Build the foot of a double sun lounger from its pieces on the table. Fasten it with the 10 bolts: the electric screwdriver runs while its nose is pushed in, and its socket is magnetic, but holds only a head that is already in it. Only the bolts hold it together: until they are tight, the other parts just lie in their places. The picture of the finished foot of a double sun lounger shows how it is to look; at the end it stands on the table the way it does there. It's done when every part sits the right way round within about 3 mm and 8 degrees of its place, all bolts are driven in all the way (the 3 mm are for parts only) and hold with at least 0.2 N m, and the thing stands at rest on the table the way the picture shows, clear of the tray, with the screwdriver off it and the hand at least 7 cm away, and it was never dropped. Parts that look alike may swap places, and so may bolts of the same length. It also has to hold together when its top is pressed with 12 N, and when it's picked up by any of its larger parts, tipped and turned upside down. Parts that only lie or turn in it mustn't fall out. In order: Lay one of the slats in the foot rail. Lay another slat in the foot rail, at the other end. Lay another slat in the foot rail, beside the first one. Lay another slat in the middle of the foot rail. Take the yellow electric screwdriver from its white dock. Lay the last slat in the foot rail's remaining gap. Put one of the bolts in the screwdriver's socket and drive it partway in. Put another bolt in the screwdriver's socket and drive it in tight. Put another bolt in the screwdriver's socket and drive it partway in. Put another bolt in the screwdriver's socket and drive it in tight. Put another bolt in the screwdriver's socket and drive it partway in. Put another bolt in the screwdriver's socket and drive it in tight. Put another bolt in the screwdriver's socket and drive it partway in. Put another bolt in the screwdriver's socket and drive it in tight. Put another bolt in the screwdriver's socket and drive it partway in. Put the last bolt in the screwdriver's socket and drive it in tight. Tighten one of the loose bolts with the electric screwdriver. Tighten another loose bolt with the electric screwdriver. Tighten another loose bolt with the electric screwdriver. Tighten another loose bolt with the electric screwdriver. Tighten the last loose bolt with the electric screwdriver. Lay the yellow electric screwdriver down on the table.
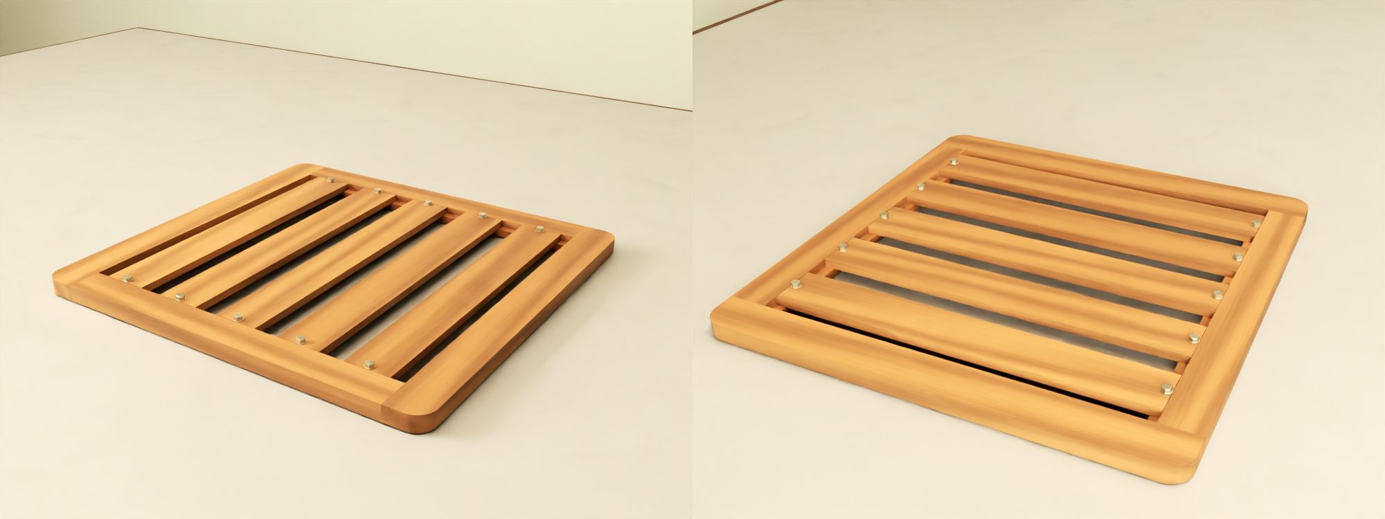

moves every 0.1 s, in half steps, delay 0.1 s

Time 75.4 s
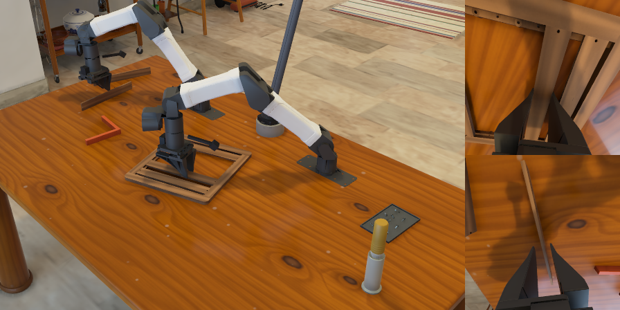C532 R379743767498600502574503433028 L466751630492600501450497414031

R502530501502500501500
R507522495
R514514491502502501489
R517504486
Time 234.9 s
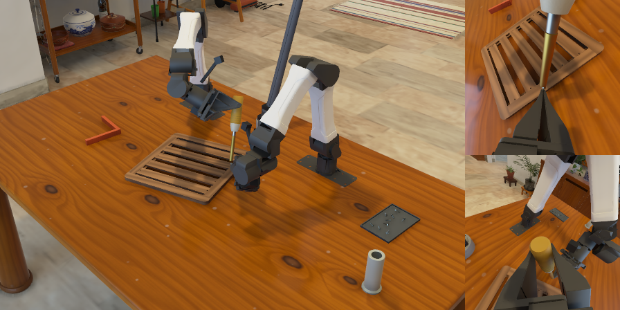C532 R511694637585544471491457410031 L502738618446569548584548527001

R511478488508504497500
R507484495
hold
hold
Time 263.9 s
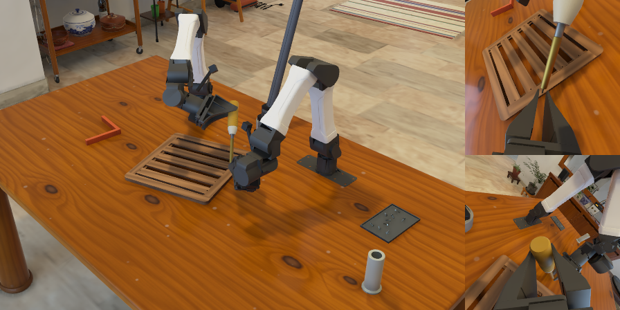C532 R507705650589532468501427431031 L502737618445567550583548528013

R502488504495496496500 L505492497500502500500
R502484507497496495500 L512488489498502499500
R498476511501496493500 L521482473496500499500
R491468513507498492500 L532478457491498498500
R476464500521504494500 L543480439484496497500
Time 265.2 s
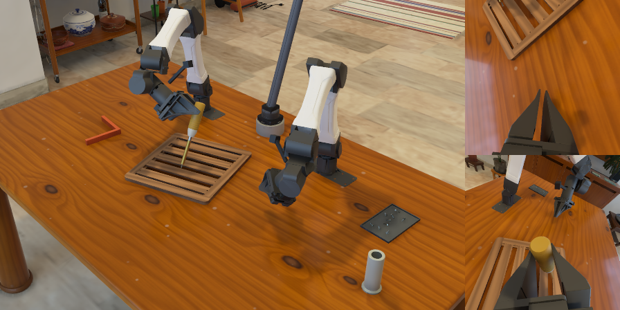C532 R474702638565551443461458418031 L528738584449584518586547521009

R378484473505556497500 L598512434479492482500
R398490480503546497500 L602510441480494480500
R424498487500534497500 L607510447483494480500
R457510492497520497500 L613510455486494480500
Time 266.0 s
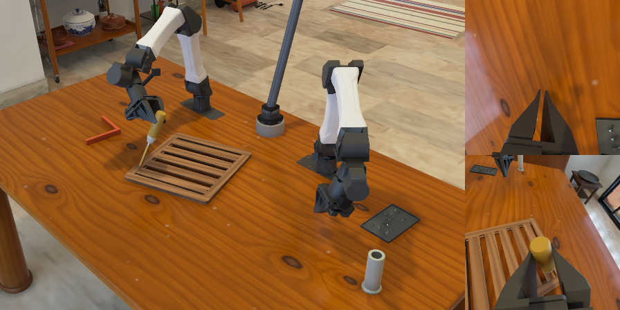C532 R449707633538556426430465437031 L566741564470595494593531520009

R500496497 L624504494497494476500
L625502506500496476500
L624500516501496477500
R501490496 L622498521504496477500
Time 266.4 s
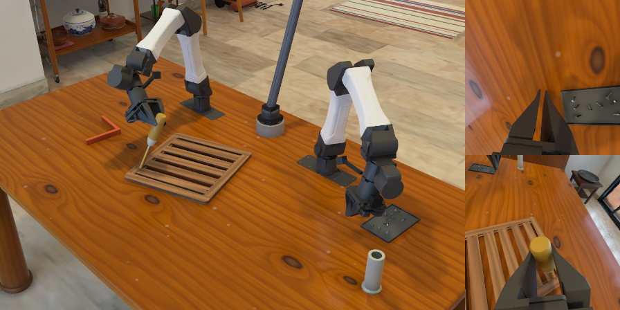C532 R448708633538556426430465438031 L588742562485598490596517522009

L618496526506496478500
L611498531507496480500
L602504536506496481500
L576516532506496487500
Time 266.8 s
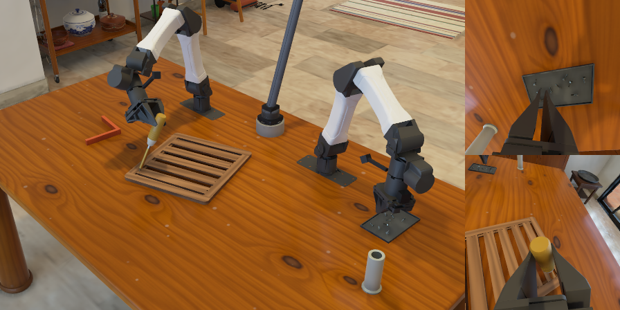C532 R448708633538556426430465438031 L613742567501600492597501526009

L550528525505498491500
L527532515
L512528508
L504518501
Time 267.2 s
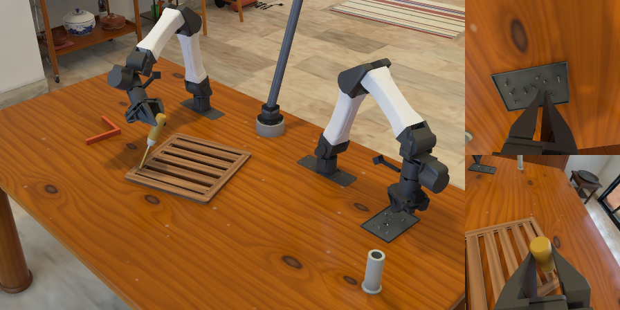C532 R448708633538556426430465438031 L621746571506600495596496527009

hold
hold
L502502501
hold
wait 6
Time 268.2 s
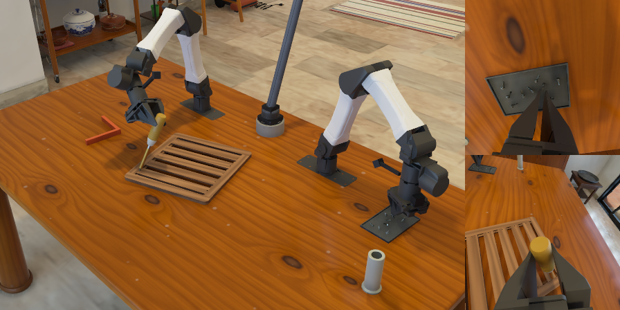C532 R448708633538555426430465438031 L622748571506600495596496527009

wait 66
R504492501497498497500 L501506498500504500500
R509494505500496494500 L501514498500506500500
R511494509501496493500 L503518500
R512496511502498491500 L502518501500504500500
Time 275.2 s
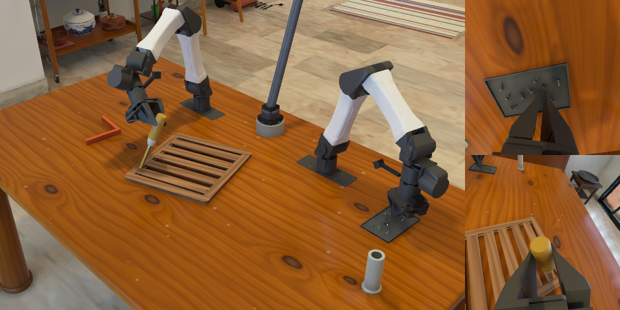C532 R449708634539555426430465437031 L622750571505600495597496525009

R512496511 L500514500
R508494507501498490500 L500510500500502500491
R493486502502496483500 L501506498
R477478496504494471500
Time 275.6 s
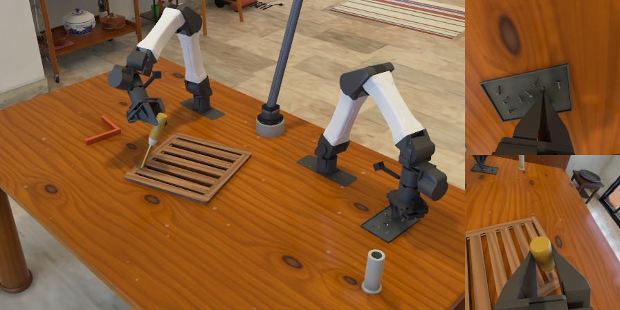C532 R449709635539556427430467437031 L622751572506600495597496524002

R465474491502492464500
R460474491500492463500
R456476493499494465500
R454476495498496466500
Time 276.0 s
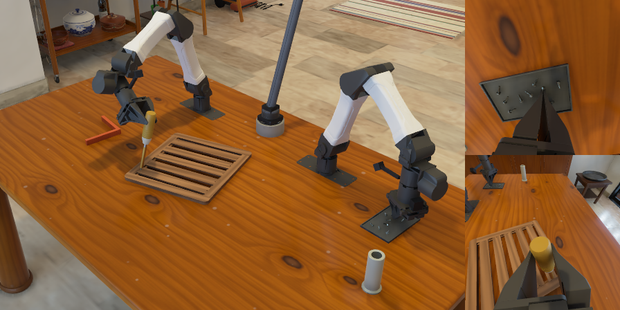C532 R440706633552549430426485434031 L622751572506600495597496524001

R459480507485494471500
R468482525474494478500
R480486525473496485500
R492488515
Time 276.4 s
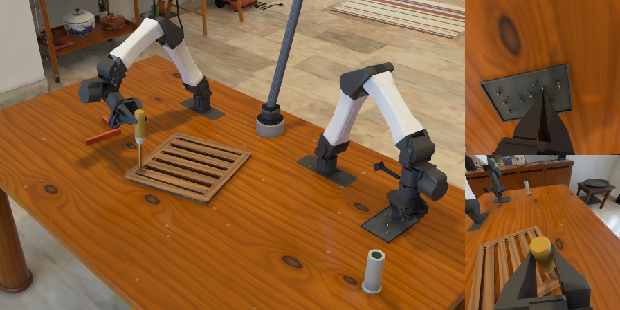C532 R434705635559538429426490433031 L622751572506600495597496524001

R497496503493498496500
R500500500497498500500
R503500503500500500500
R505502504503500500500
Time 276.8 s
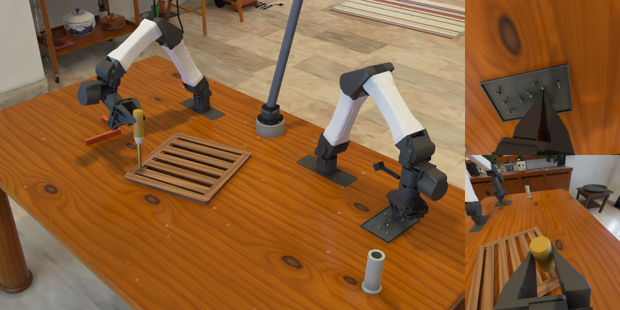C532 R433706637560536428426490434031 L622751572506600495597496524001

R501504498510500495500
R495504488518502492500
R490504478519502490500
R488504474519502490500
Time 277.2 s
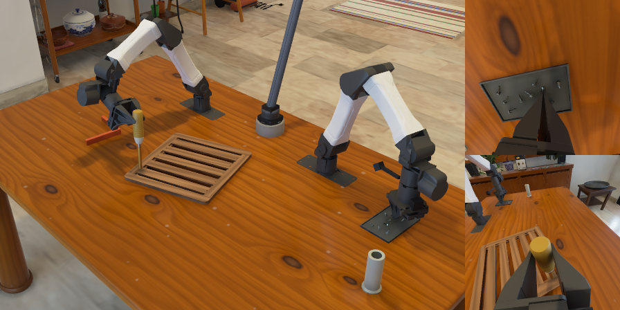C532 R433706635560538430426495433031 L622751572506600495597496524001

R490504481
R494504492510500495500
hold
hold
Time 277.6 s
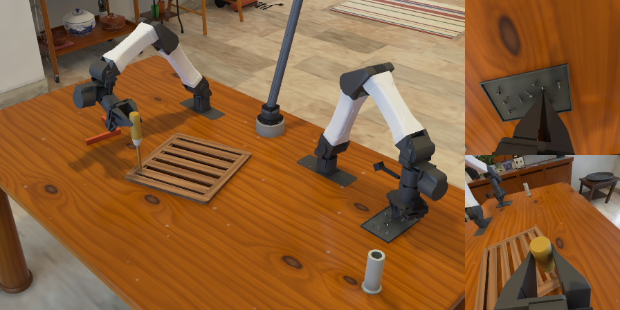C532 R431706632561540432426501433031 L622751572506600495597496524001

hold
hold
R502504501
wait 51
R500508500504502501500 L498500499
R497516500509502502500 L497492497
R494528500512502505500 L494474498499500502500
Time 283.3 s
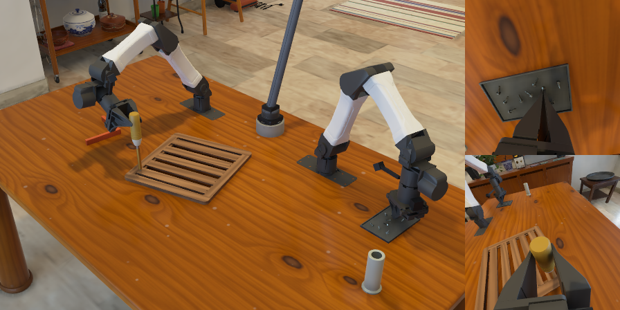C532 R431706632561540432425501433031 L622751572506600495597496524001

R494538500516502509500 L491454495
R492548503519504511500 L475450486496500505500
R490554505521504513500 L456458475495500506500
R492556503 L427476465492500512500
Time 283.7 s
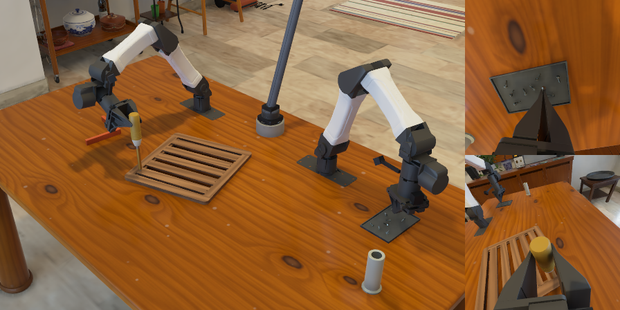C532 R431707632561541432425501434031 L619744570504600494597498524001

R490552505521504513500 L404494458491502516500
R490552505 L388508461491502519500
L383514470493502520500
L380514480497504521500
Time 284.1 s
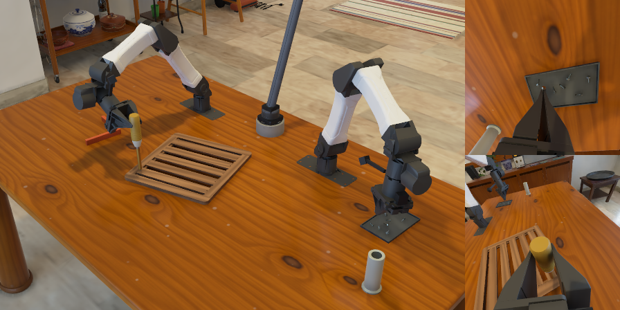C532 R431708632561541432425501434031 L601743563494599489597508523001

L378512484497504521500
R490552505522504514500 L378508491499504523500
L376506496502502523500
L378504505504502522500
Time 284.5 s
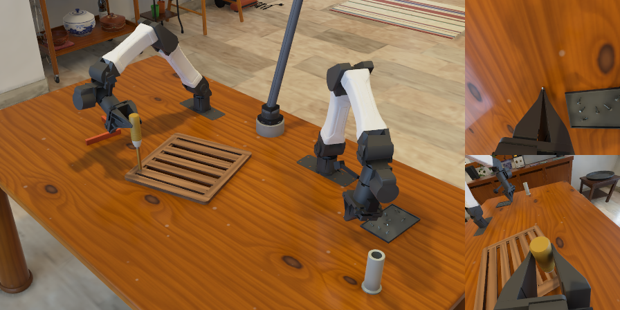C532 R431708632561541432425501434031 L578745561480597489595522520001

R489554506 L378502513504504522500
L378498524507504522500
L380494531509504524500
R492556506 L385490540512506523500
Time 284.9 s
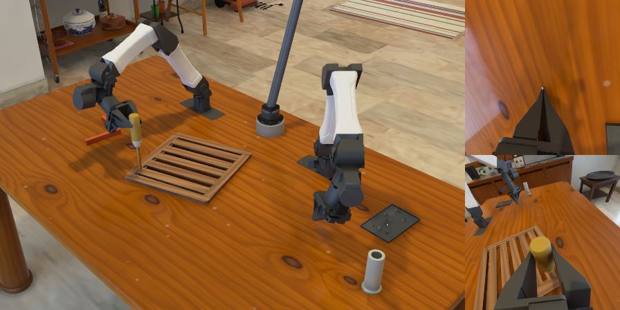C532 R431708632561541432425501434031 L558746563468594492592533519001

L389490549514506523500
L391490559517506520500
R490556505 L391490567518506519500
R492548503521502513500 L395488575521508518500
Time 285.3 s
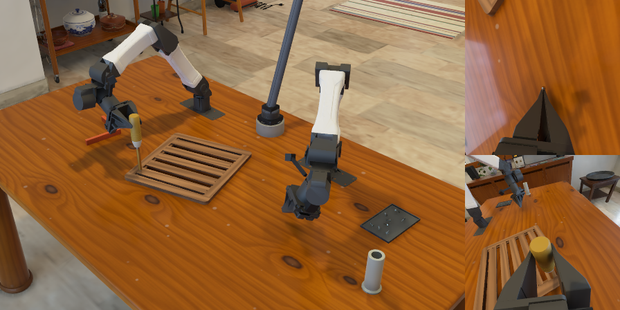C532 R431708632561541432425501434031 L537744572455589502588544519001

R493540502518502510500 L403488580522508517500
R496526502512502508500 L414486587524508515500
R499512502506502505500 L423486592525510514500
R499502502503500503500 L430482598529510512500
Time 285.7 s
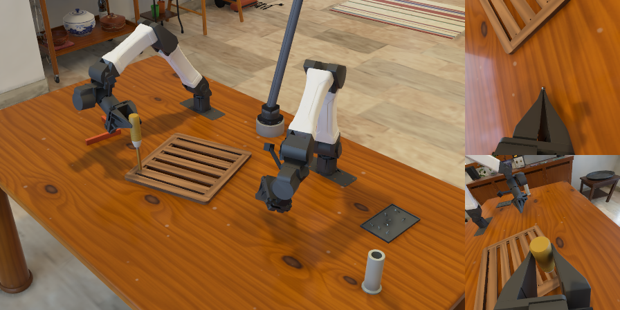C532 R431708632561540432425502433031 L517742589446582519583551522001

R499496502500500500500 L438480602530512511500
R500496500 L448480606530512508500
L458480606530512505500
R500498500500500500500 L468482591527510502500
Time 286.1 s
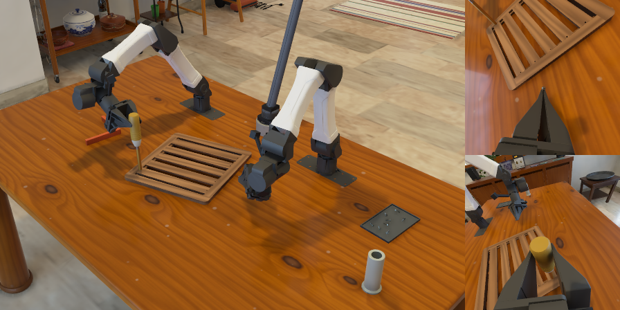C532 R431707632562540432426501433031 L507739606443574536582551525001

L479486567520508501500
R500498500 L488492538511506502500
L496496517
hold
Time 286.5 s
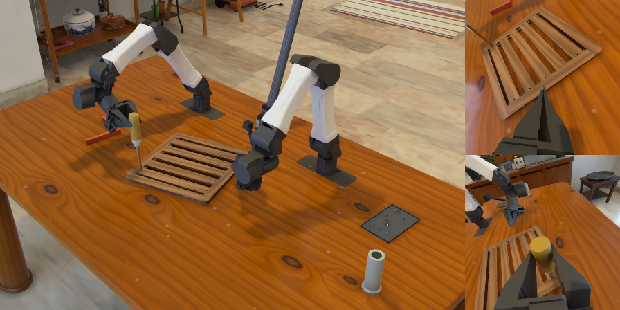C532 R431707632562540432426501433031 L503737619445568549583548527001

hold
hold
hold
hold
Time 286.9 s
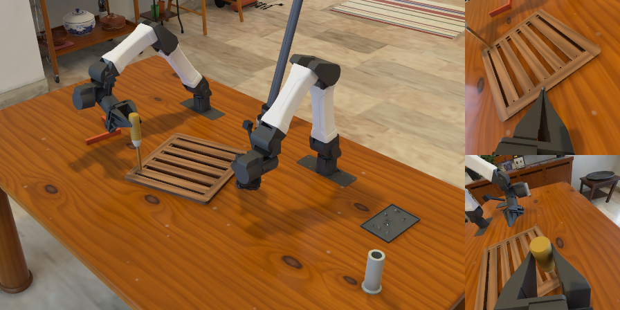C532 R431707632562540432426501433031 L503737620445568549583548527001

hold
hold
hold
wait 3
R500498500
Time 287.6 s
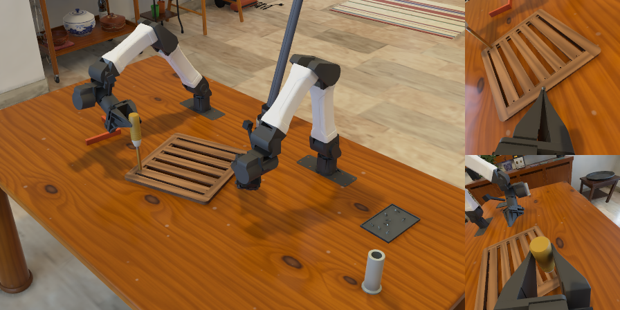C532 R431707632562540432426501433031 L503737620445568549583548527001

hold
hold
hold
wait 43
R503498500499500502500
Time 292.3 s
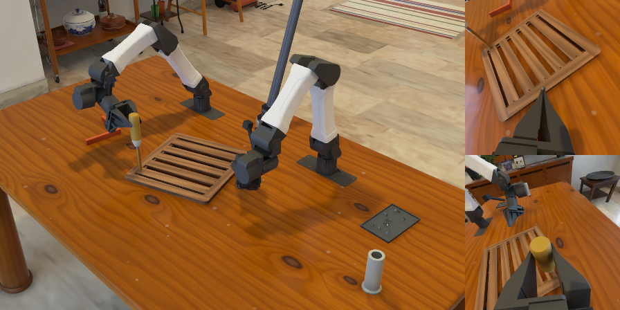C532 R431707632562540432426501433031 L503737620445568549583548527001

R508500499498500506500
R516502500497502513500
R527506502496502523500
R539510504494502532500
